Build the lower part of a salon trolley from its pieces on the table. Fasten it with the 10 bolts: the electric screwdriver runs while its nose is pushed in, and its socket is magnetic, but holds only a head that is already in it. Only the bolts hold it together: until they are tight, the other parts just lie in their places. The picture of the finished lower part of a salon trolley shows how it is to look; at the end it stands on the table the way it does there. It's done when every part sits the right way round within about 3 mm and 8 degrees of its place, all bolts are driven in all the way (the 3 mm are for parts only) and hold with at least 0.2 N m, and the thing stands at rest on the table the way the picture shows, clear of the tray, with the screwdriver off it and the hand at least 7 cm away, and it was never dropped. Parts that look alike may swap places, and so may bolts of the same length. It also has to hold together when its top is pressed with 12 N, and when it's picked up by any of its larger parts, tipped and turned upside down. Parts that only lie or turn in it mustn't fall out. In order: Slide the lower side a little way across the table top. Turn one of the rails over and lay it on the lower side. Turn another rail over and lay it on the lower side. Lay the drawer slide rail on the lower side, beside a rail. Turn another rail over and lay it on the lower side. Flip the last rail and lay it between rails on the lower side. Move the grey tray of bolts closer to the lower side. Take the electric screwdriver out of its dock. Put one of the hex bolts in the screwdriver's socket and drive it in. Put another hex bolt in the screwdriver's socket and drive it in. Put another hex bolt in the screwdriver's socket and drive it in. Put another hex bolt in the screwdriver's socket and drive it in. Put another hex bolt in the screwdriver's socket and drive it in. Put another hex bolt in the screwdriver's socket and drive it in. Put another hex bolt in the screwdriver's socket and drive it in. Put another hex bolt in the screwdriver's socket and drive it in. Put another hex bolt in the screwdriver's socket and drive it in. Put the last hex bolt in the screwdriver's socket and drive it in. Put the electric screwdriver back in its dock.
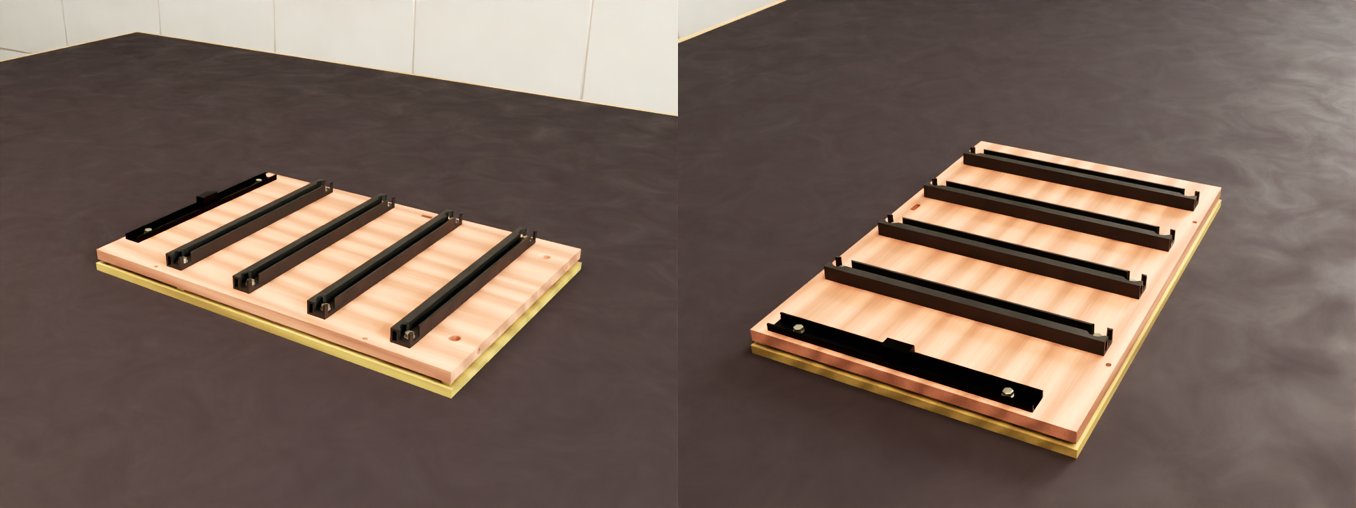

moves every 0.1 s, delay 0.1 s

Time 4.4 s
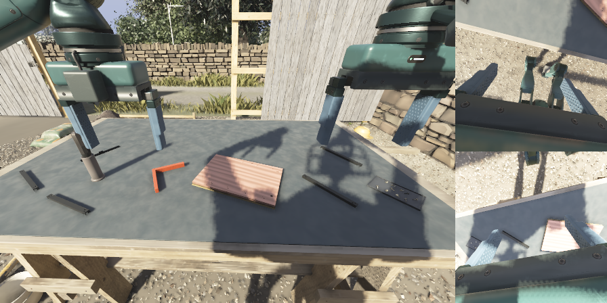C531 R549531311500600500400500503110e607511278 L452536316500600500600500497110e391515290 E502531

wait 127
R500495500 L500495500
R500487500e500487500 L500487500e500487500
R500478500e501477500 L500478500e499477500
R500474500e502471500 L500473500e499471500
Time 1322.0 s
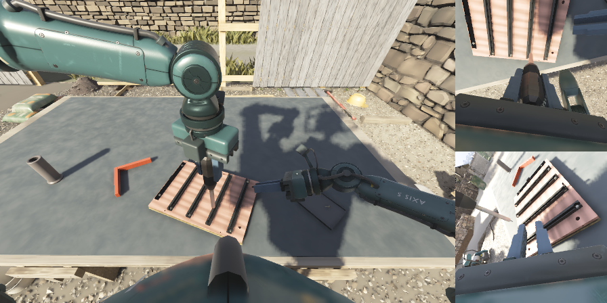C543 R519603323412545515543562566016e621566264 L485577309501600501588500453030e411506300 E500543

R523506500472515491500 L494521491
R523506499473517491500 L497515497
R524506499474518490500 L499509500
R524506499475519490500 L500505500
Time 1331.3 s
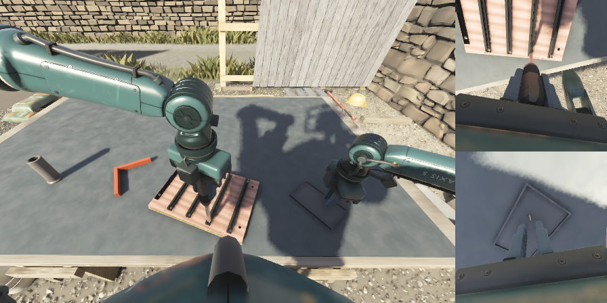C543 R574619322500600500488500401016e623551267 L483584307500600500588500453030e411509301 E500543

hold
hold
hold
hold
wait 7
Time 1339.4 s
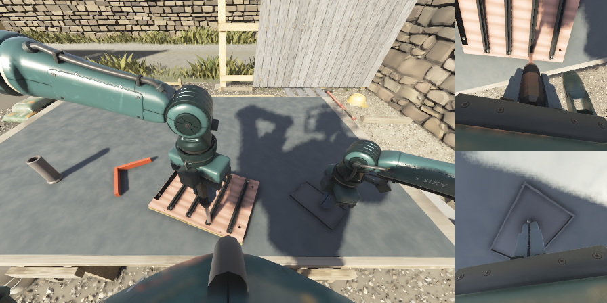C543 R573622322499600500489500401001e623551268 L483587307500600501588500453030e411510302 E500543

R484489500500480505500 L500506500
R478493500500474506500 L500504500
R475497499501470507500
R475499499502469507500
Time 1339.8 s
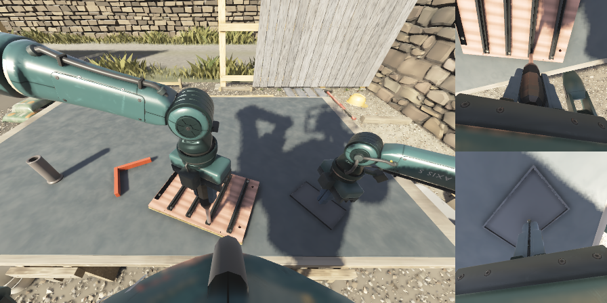C543 R566618322492600499521501402001e622551270 L483588307500600501588500453030e411511303 E500543

R475499499503469508500 L499504500
R474498500504469508500
R474498499505470508500
R475499499505470508500 L500504500
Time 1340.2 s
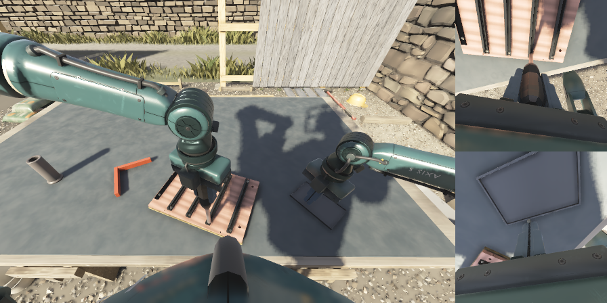C543 R557617321483599498556508418001e621552272 L483588307500600500588500453030e411511303 E500543

R475499499506469508500e494501509
R475498500507470508500
R474498500508470508500 L499504500
R474498499508470508500
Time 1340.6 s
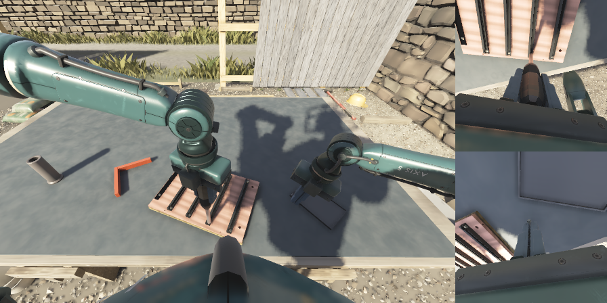C543 R546617321473596497584522451001e619553275 L483588307500600500588500453030e411511303 E500543

R474498499509470508500
R474498499510471508500
R474498499511471509500
R475498499512471509500 L500504500
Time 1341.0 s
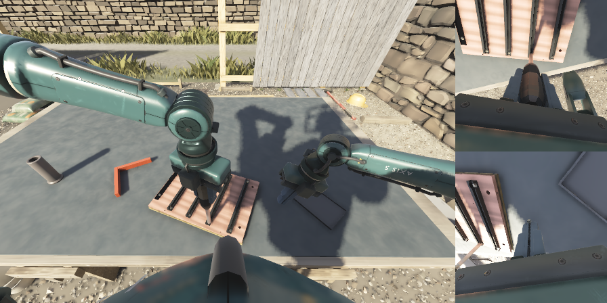C543 R534616320462593496593538499001e615557280 L483588307500600501588500453030e411511303 E500543

R475498500512472509500
R474498500513472509500
R474498499513472509500 L499504500
R474498499514473509500e492504509
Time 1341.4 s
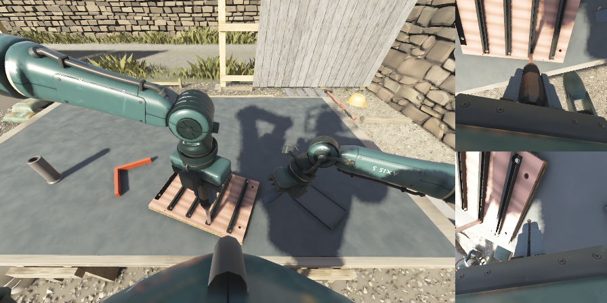C543 R524615320454588495581545537001e612559282 L483588307500600500588500453030e411511303 E500543

R475497499515473509500 L499505500e501500500
R475497499516474509500
R474497499517474509500 L500504500
R475498499518475509500
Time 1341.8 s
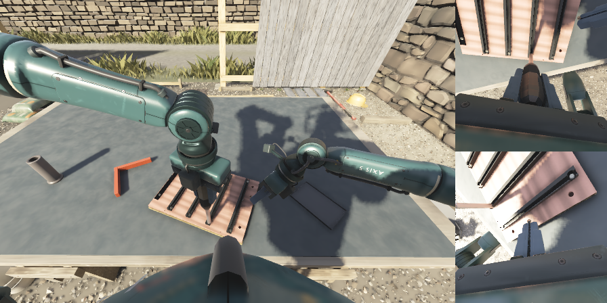C543 R512614319444582493549540577001e608562286 L483589307500600500588500453030e411511303 E500543

R475498499518475510500
R475498499518475510500
R475498500518476509500
R478500500518479509500
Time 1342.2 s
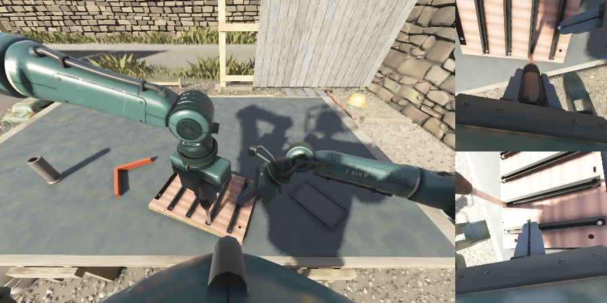C543 R502613319435576492513521597001e603566289 L483589307500600500588500453030e411511303 E500543

R482504500515482508500
R487510499511487505500 L500504500
R491515499507492503500
R496518500
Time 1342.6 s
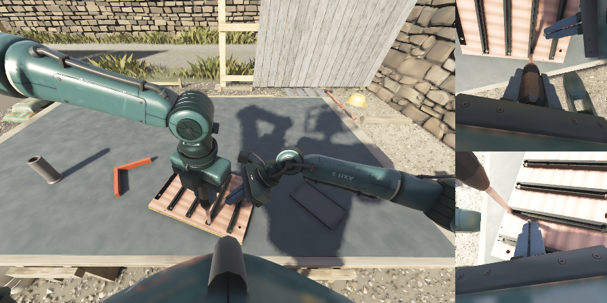C543 R495615319431571491490503599001e600570290 L483589307500600501588500453030e411511303 E500543

R499517500
R500512500500500500500
R501508500
R501505501
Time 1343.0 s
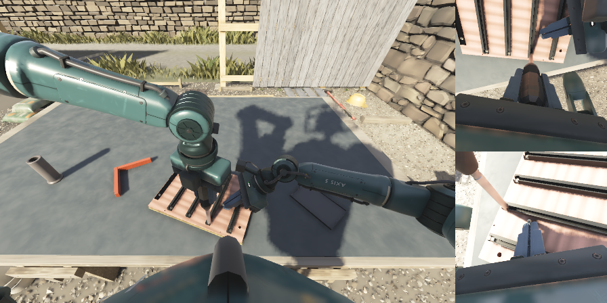C543 R494621319430571491487500599001e599573289 L483589307500600500588500453030e412511303 E500543

hold
hold
hold
hold
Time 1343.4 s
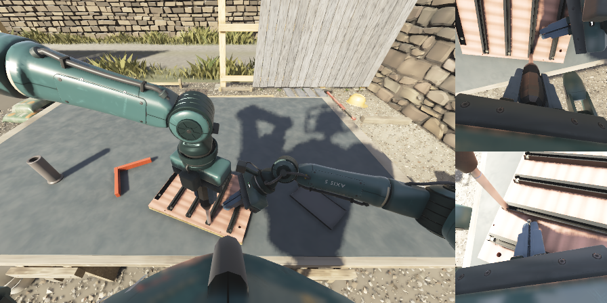C543 R494621319429570491487500599001e599573289 L483589307500600501588500453030e412511303 E500543

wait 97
L500502500
L500499500
L500493500
L500487501
L502476503499500500500
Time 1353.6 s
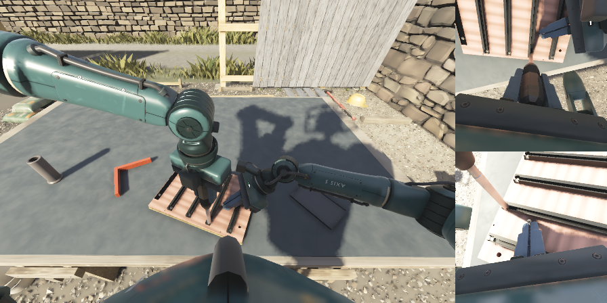C543 R494621319429570491487500599001e599573289 L483588307500600501588500453030e411510302 E500543

R501504500 L504471506
R501501500 L508469511
R501496500500500500500 L510470515e509487497
R501487501500501503500 L513470517
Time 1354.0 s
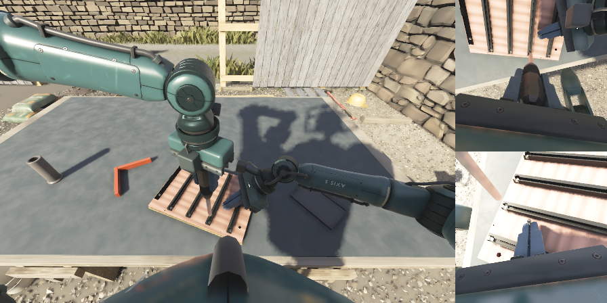C543 R494621319429570491487500599001e599573289 L485577309500600500588500453030e412507301 E500543

R500478503500503508500 L514471518
R500475504499506514500 L514472518
R500474506499509521500 L513473519
R501474507500511526500 L513474518
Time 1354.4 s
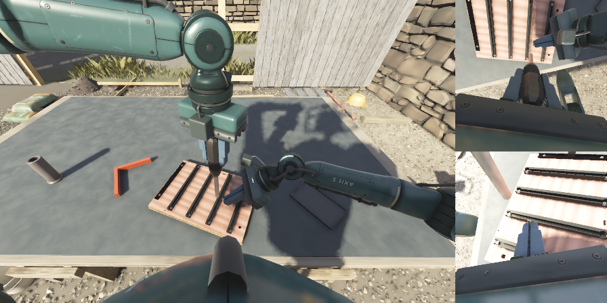C543 R494612320420559495493499600001e604574283 L491563318500600500588500453030e419502301 E500543

R502475508500512527500 L512478516
R502477508500511526500 L509487512
R502480508500509522500 L506496509
R501486506500507516500 L503504505
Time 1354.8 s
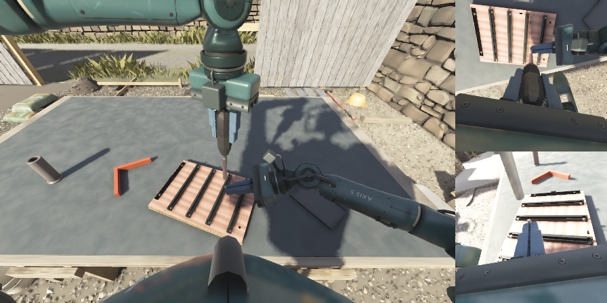C543 R495603323405531507508500600001e607581274 L495556323500600500588500453030e423501301 E500543

R501492503500505510500 L502509503e502501501
R500497501500502505500 L501509501
R500499500 L500505500
L500502500
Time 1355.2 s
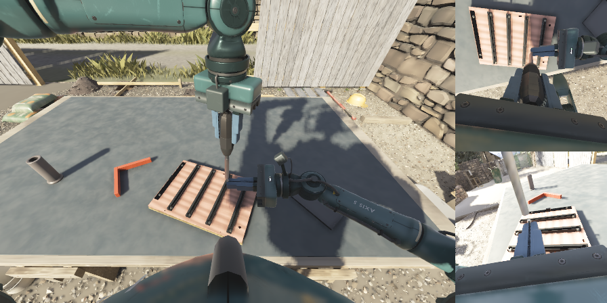C543 R496599324402515515515501599001e606587267 L496559325500600500588500453030e424501302 E500543

R500500500
hold
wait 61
L501501501
L501502501
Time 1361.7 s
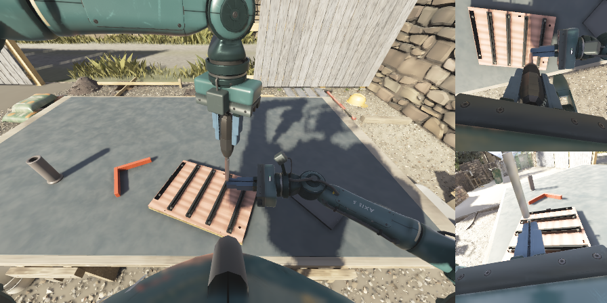C543 R496599325402514514515501599001e606587267 L496560325500600500588500453030e424502302 E500543

L501503501
L500502500501499500500
L500502500501493500500
L499502500500487500500
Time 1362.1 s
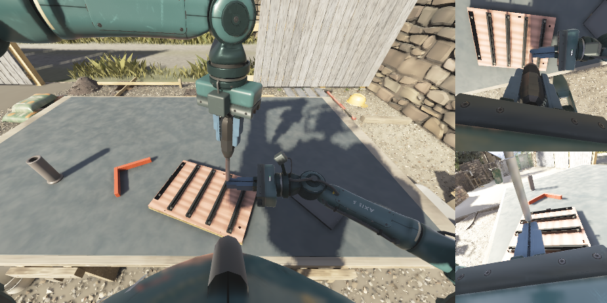C543 R496599325402514514515501599001e606587267 L496561325500600501589500454030e425502302 E500543

L500501500500484500500
L500500500500486500500
L500500499500499500500
L500501499500512500500
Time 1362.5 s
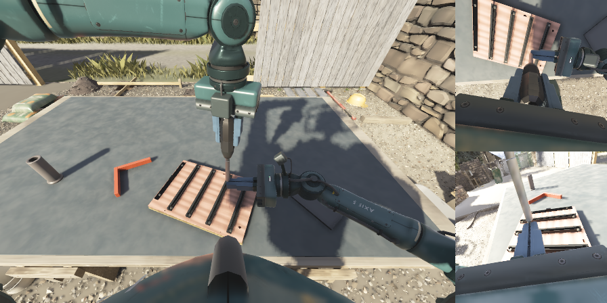C543 R496599325402515514515501599001e606587267 L496561325500600501596500471030e425501302 E500543

L500501500500518500500e499503502
L501500500500519500500
L501500500500519500500
L500501499500520500500
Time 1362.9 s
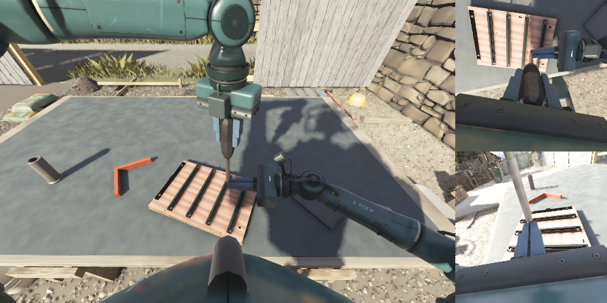C543 R496599325402515514515501599001e606587267 L496561325500600501588500452030e424503303 E500543

L500501499500519500500
R500499500500500501500 L500501499500519500500e500503501
L500500500499519500500
L501500500500519500500
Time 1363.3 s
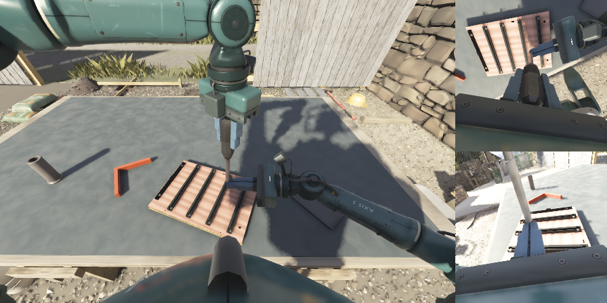C543 R496599325402515514515502599001e606587267 L496562325500600501571500429030e424505304 E500543

L500499500500519500500
L500499499500520500500
L500499500500520499500
L501499499500519500500e500502501
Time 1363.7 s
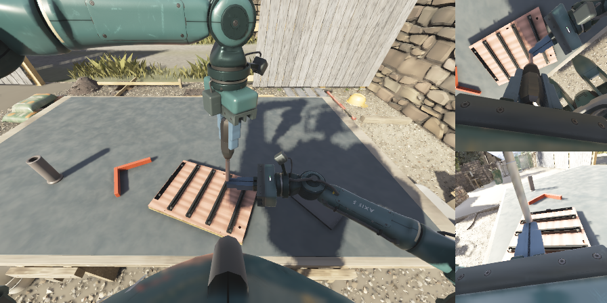C543 R496599325402514514515501599001e606587267 L496561325500600500545500411030e424507305 E500543

L501499499500518500500
L501499499500519499500
L500499500499519499500
L500499500499516499500
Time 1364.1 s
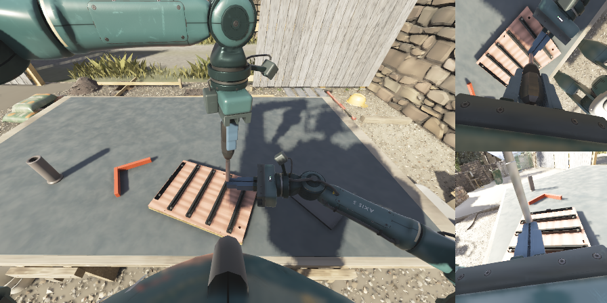C543 R496599325402514514515501599001e606587267 L497562325500600500523500403030e424508305 E500543

L501500500500503500500
L501500499500492500500
L500500500500491499500
hold
